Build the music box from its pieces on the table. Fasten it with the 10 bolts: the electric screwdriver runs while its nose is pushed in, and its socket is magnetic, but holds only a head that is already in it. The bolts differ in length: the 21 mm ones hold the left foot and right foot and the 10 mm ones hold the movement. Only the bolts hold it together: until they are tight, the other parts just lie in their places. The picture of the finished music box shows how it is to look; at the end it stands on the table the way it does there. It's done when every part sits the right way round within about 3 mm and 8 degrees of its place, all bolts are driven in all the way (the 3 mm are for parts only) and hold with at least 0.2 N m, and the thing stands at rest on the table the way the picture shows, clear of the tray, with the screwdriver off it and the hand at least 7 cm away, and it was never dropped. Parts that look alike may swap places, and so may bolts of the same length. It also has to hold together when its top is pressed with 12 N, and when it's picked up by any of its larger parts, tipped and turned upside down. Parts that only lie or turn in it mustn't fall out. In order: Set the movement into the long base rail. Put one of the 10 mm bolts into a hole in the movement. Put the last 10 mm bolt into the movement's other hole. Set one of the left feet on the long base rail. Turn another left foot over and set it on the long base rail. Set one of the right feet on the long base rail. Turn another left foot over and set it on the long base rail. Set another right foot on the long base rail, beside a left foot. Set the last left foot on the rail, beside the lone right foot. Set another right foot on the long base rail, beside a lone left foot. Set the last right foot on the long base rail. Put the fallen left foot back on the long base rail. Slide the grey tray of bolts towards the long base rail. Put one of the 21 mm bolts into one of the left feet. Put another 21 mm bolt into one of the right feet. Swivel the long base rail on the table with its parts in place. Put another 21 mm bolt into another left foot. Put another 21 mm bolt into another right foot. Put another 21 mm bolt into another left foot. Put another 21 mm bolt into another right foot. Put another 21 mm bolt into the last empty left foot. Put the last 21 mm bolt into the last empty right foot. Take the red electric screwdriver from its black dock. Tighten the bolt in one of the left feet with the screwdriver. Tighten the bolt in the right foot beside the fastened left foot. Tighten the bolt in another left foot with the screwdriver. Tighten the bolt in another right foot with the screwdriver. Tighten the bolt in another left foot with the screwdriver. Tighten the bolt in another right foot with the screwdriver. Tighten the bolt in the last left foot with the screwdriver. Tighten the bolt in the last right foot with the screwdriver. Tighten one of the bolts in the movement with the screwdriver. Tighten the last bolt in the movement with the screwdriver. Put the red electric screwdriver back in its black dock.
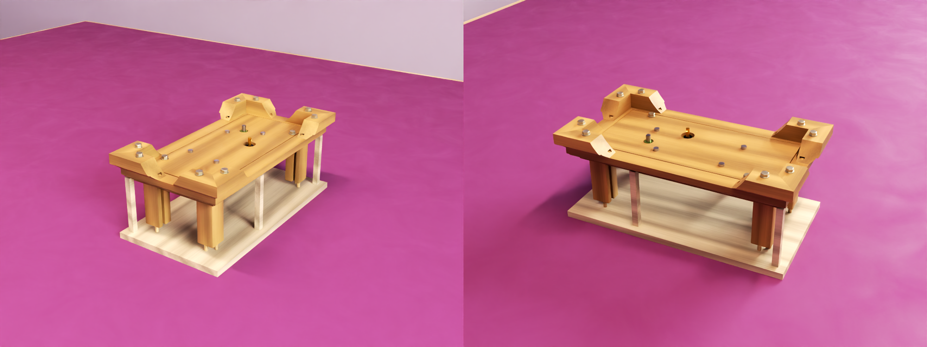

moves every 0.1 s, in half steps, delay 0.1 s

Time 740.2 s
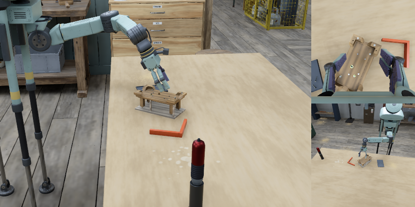C524 R508657646538592495479503402098e445608730

R478518530515546555500
R482514524514534541500
R488510515510522525500
R494504507505510514500
hold
